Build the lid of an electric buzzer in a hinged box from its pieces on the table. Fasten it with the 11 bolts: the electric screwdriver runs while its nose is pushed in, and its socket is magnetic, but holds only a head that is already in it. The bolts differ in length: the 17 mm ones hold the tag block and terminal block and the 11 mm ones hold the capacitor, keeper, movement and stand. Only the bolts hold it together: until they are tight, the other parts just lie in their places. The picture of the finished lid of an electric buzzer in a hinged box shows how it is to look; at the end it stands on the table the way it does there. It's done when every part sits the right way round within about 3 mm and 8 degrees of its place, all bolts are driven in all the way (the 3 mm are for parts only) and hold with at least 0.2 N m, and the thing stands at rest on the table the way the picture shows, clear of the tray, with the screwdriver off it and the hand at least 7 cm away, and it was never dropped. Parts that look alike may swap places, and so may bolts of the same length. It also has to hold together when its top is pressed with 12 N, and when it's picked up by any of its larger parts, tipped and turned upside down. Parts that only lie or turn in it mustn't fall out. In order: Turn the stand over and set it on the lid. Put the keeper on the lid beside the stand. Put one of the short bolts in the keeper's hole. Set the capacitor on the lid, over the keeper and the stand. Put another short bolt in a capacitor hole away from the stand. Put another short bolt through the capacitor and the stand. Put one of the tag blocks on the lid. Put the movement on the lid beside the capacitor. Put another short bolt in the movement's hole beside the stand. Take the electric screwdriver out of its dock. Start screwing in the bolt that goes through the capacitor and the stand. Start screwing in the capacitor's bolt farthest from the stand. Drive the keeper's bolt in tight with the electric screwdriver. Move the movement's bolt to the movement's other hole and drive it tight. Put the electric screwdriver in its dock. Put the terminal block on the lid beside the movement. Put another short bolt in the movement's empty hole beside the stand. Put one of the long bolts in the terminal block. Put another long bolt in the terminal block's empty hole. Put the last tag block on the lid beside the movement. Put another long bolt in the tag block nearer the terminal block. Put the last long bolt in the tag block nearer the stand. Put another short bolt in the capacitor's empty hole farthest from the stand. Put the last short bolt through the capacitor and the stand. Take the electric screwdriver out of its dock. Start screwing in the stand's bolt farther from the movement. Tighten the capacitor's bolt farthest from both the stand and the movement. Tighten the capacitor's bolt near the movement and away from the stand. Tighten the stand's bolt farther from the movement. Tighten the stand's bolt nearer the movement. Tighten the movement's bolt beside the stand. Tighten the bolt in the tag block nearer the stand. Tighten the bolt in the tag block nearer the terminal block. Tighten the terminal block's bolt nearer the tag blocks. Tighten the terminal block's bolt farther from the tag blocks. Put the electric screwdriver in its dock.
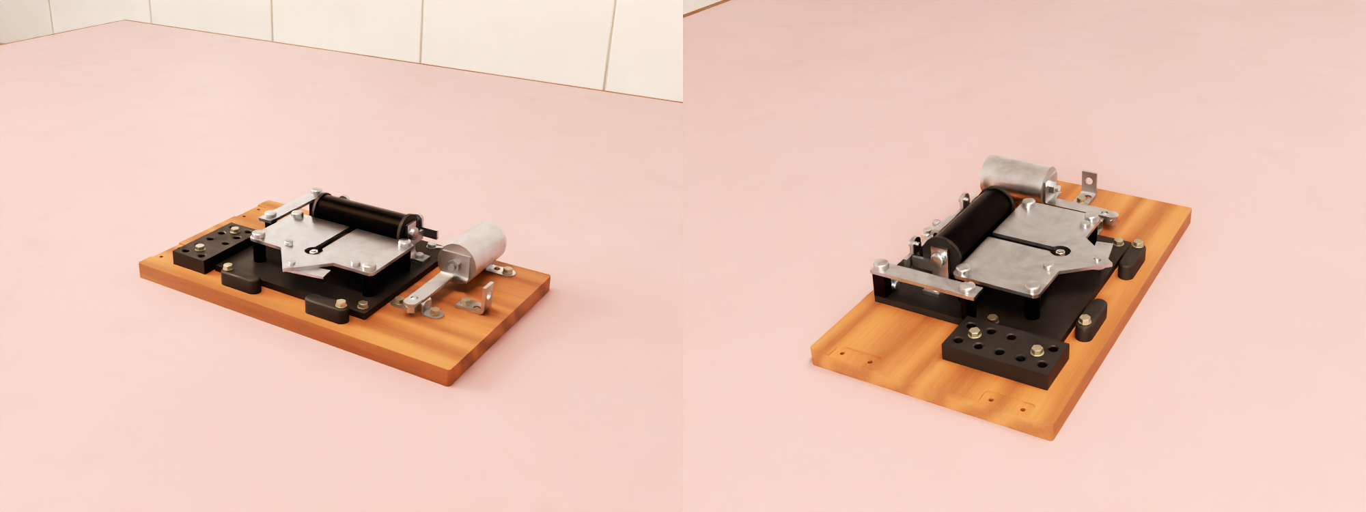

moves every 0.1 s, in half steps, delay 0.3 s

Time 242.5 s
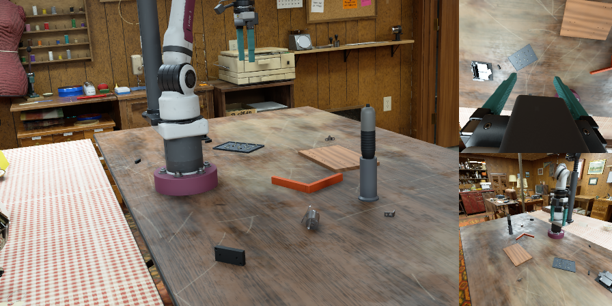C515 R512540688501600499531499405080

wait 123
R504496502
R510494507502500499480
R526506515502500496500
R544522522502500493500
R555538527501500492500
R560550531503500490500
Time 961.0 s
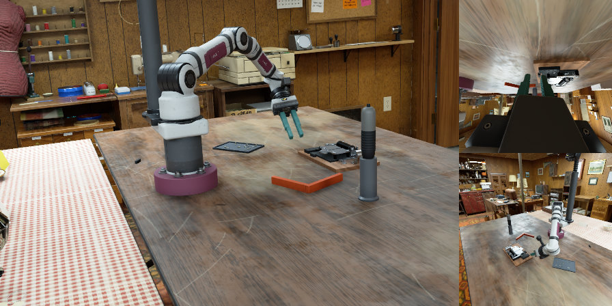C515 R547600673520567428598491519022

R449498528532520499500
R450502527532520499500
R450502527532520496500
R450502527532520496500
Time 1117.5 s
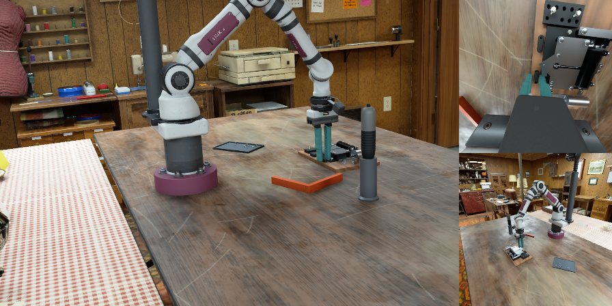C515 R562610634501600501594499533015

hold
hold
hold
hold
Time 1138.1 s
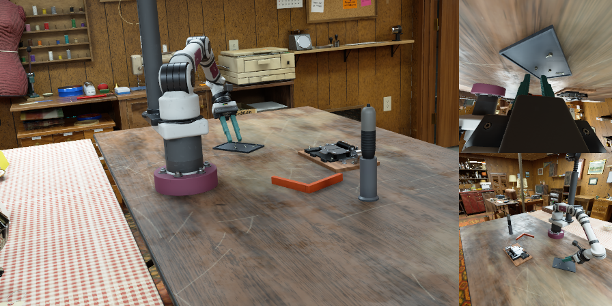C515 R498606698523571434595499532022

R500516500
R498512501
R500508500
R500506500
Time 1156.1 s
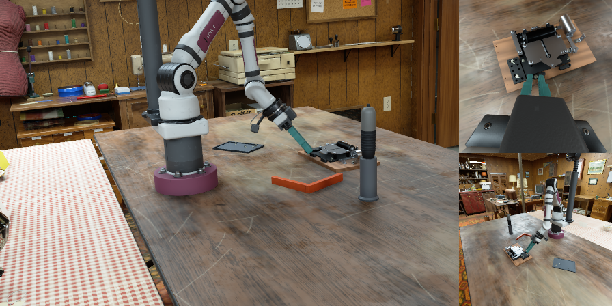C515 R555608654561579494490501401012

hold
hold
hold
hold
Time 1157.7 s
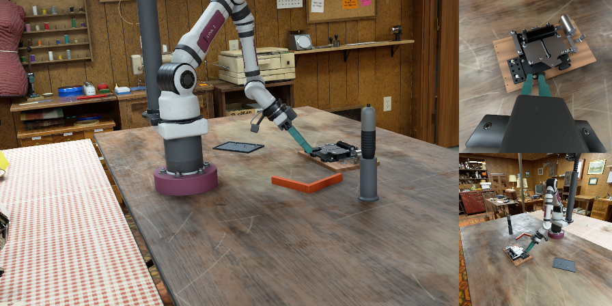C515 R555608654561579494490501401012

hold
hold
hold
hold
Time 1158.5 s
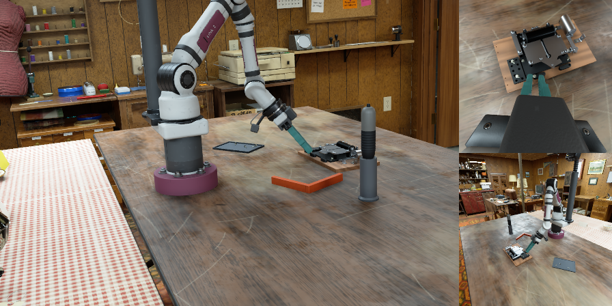C515 R555608654561579494490501401012

hold
hold
hold
hold
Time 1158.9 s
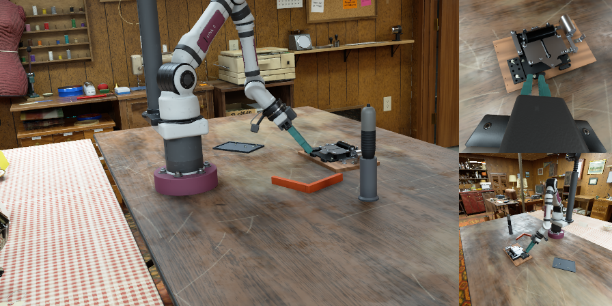C515 R555608654561579494490501401012

hold
hold
hold
hold
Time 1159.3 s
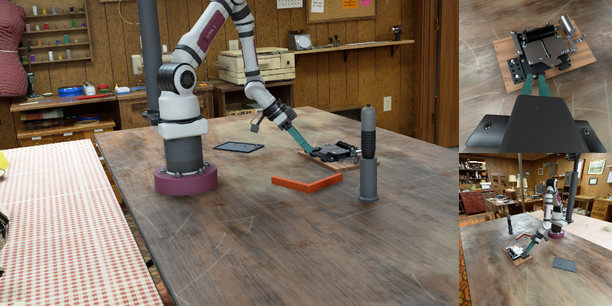C515 R555608654561579494490501401012

hold
hold
hold
hold
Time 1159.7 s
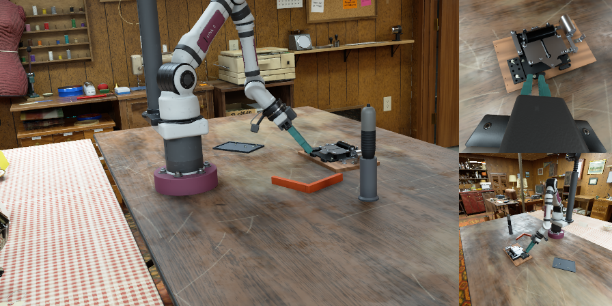C515 R555608654561579494490501401012

hold
hold
hold
hold
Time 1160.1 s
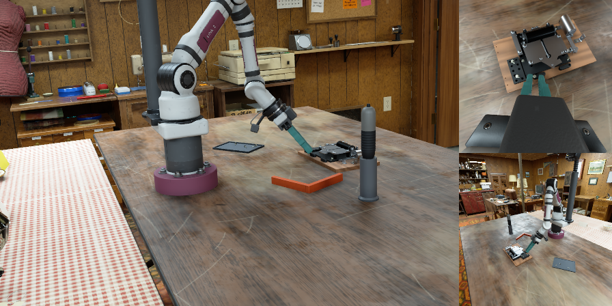C515 R555608654561579494490501401012

hold
R497496500
R494492499
R485484503
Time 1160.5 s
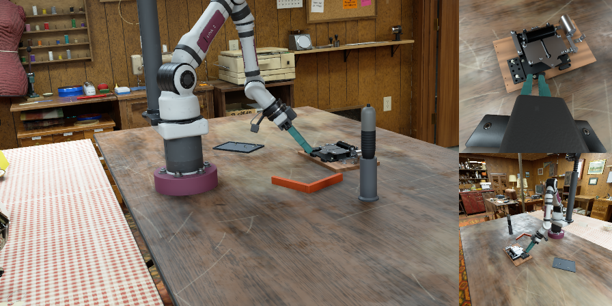C515 R555608654561579494490501401012

R476474508500498503500
R465472523497488510500
R454476539495480516510
R455484543493476518500
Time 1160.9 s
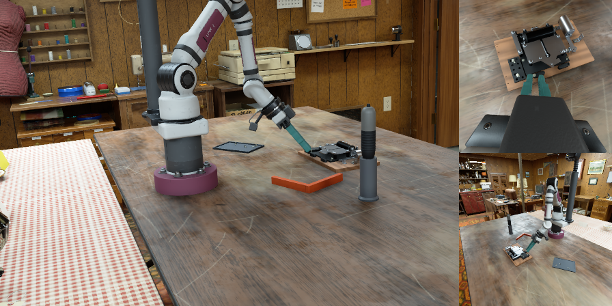C515 R553606654561579494490501401012

R461490541493478518500
R468496538495480516500
R473498537496480515500
R476500532495482514500
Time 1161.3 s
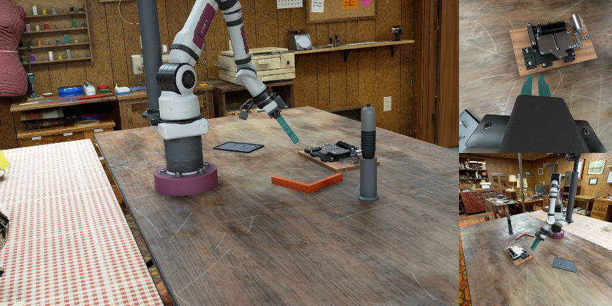C515 R544601661554584499502497400018

R478500531497484512500
R480500527497484512500
R482498526497486512500
R481500524497486512500
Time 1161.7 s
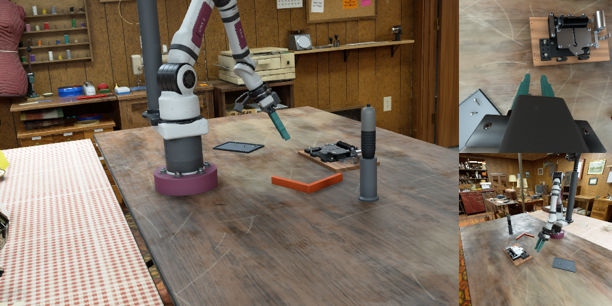C515 R538600668545589502517493402022

R481502524497486510500
R481502524497486510500
R479502525497486512500
R480504527497484512500
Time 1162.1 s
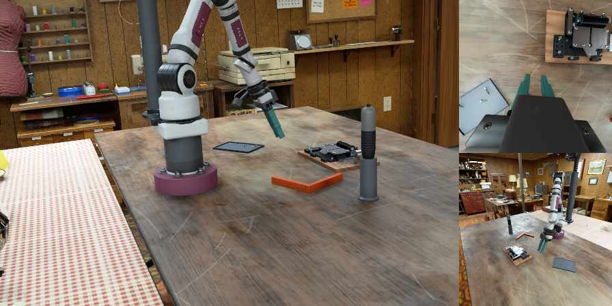C515 R534600674538593503526493404022

R481506531495484511500
R478506534494484512500
R476508535495482514500
R473508537496480515500
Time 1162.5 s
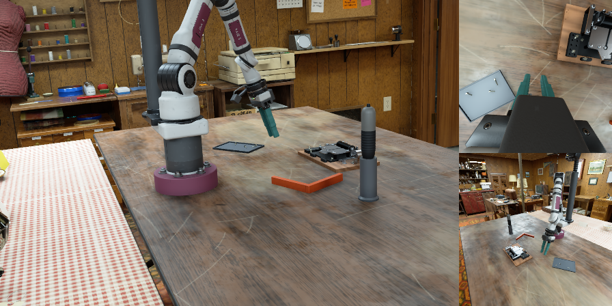C515 R529600680529596504538493408022

R468508541496478518500
R466512545496476518500
R464516546494476519500
R468518541495478516500
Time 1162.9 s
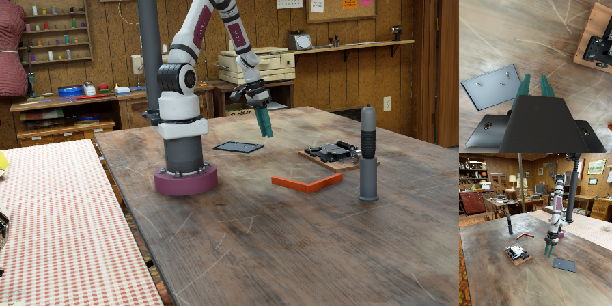C515 R524602687519598503551493414022

R473518535495482514500
R482518523497488510500
R491516512499494506500
R498510504
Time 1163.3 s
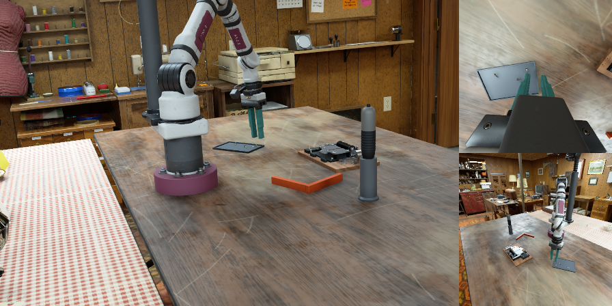C515 R517605697506600500565497424022

hold
hold
R500500500
hold
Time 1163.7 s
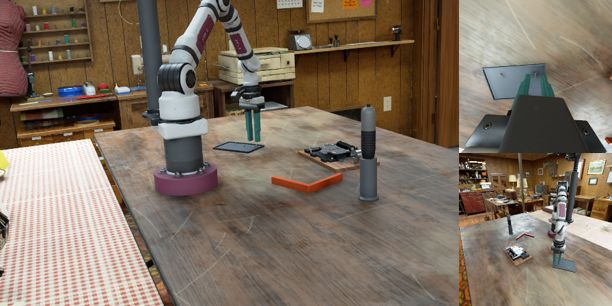C515 R514608700501600499569498428022

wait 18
R500502500500498500488
R501504502
R501508502
R502514503
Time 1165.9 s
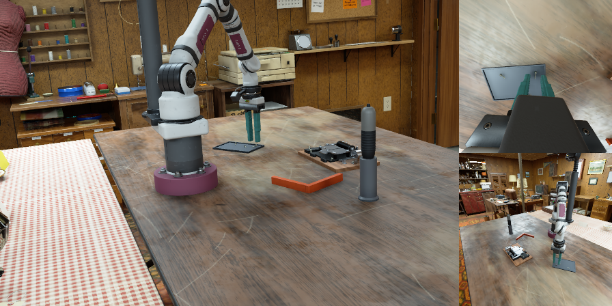C515 R514608700501600499570499428022

R502518503
R501516502
R501510502
R500506500
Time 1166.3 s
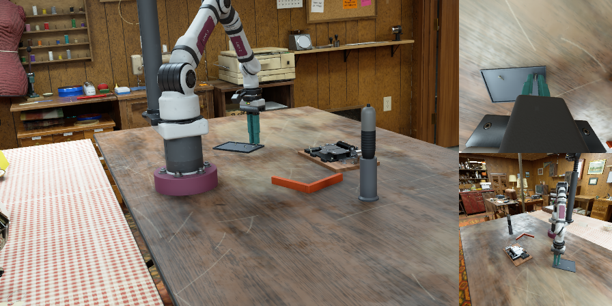C515 R515610700501600499570499429010

R500504500
hold
hold
R500500500500500500497
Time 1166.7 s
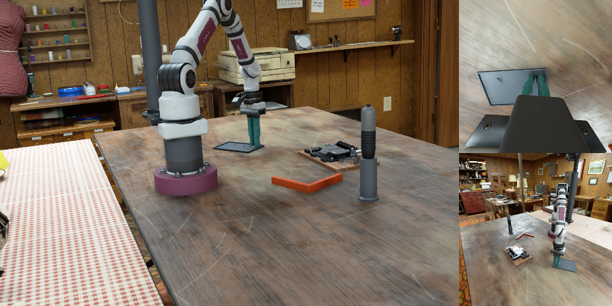C515 R515612701501600499570499429010

hold
R500500500500500500504
hold
R500500500500500500506
hold
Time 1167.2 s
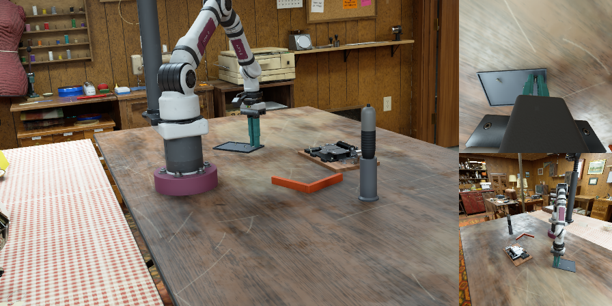C515 R515613701501600499570499429008

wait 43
R500496500
R499490498500502500500
R490482490500506500500
R481478477500512500500
R470486463500520500500
R460498450498526501500
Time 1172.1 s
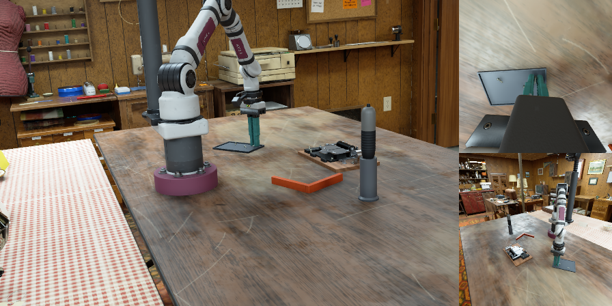C515 R515612701501600499570499429006

R469510461498520501500
R484518482498510501500
R494516495
R499510498
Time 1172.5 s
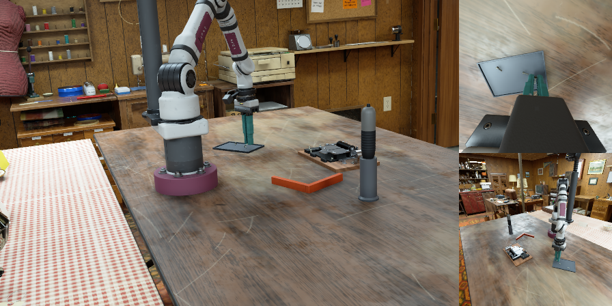C515 R509609693501600500559499419006

R500504500
R500502500500500500514
R500500500500500500504
hold
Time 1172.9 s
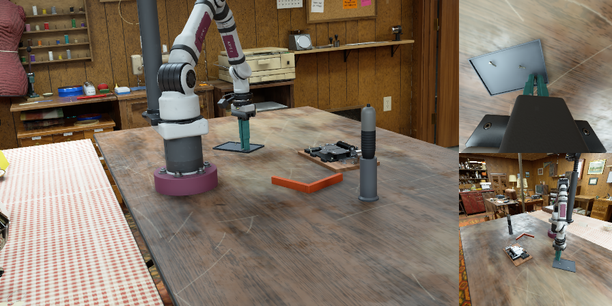C515 R506612691501600499555499417006

hold
hold
hold
hold
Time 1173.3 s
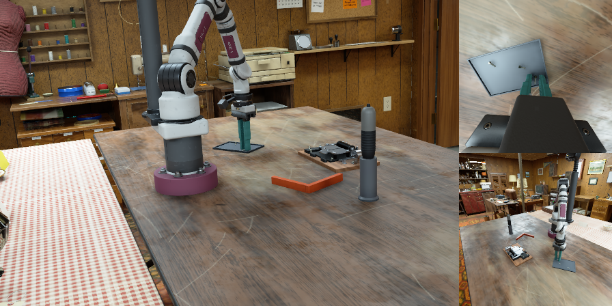C515 R506612691501600499555499417011

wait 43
R500498500
R498492501
R498488501498500501500
R500486500494500509500
R502488499489500515500
R502492499485500523500
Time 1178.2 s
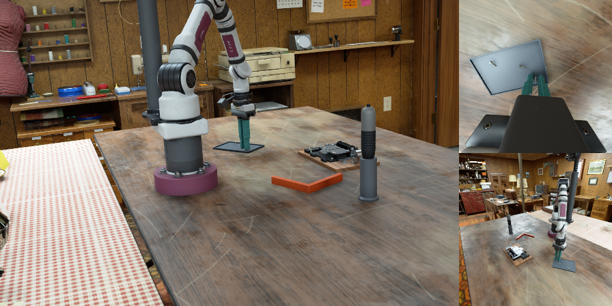C515 R506611691501600499555499417010

R502494499481502529512
R499496498480502530500
R499496498481500531500
R498494501481500531500
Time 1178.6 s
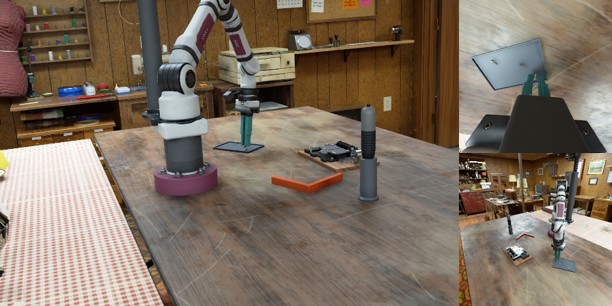C515 R507609691487599490555499417010

R498494501481500529500
R499496498481500529500
R498498497481500529500
R496498498485502526500
